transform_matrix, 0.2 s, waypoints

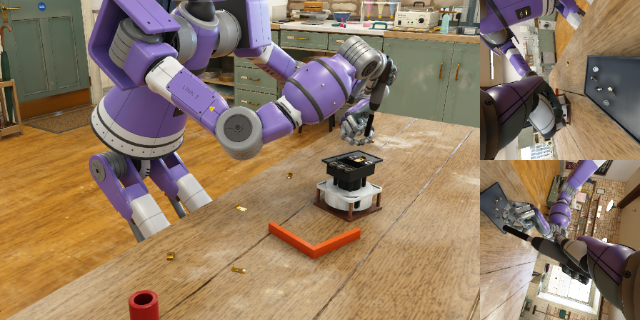R 543 219 1010, 59 70 -41, -74 67 7, 0, tips 64 96 79, 21 38 83, 6 33 75, -11 31 69. L 461 229 836, 60 -54 -59, 63 77 -6, 0, tips 18 -41 106, 19 -54 107, 7 -45 63, -10 -44 56. Base. Camera 888 -944 1254, -54 77 -36, 82 57 0
right matrix: -0.327 -0.740 0.588 0.543 -0.262 0.669 0.695 0.219 -0.908 0.073 -0.413 1.010; gripper: 0.000; thumb: 0.064 0.096 0.079; index: 0.021 0.038 0.083; middle: 0.006 0.033 0.075; ring: -0.011 0.031 0.069
left matrix: -0.492 0.631 0.600 0.461 0.338 0.773 -0.536 0.229 -0.802 -0.061 -0.594 0.836; gripper: 0.000; thumb: 0.018 -0.041 0.106; index: 0.019 -0.054 0.107; middle: 0.007 -0.045 0.063; ring: -0.010 -0.044 0.056
base: 0.000 0.000 0.000

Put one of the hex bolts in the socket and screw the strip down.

right matrix: -0.330 -0.739 0.587 0.543 -0.265 0.669 0.694 0.219 -0.906 0.074 -0.417 1.011; thumb: 0.064 0.096 0.081; index: 0.021 0.037 0.079; middle: 0.006 0.035 0.070; ring: -0.012 0.033 0.065
left matrix: -0.389 0.671 0.631 0.466 0.278 0.738 -0.614 0.219 -0.878 -0.063 -0.474 0.839; thumb: 0.020 -0.059 0.093; index: 0.023 -0.036 0.094; ring: -0.010 -0.043 0.056
